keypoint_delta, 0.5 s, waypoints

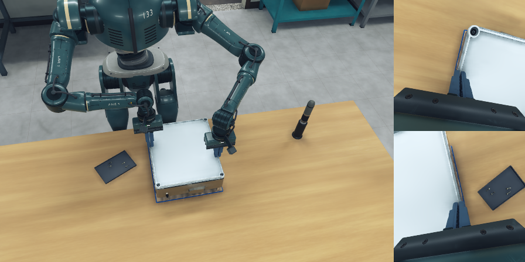R -140 1093 787, 6 97 -25, -98 0 -20, 3. L 129 1096 748, 0 100 0, -98 0 -21, 3. Base. Camera 1978, 3 79 62, 100 -4 0

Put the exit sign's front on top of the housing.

R500504500495500498504500500 L499504500506500500497500498 B500500500
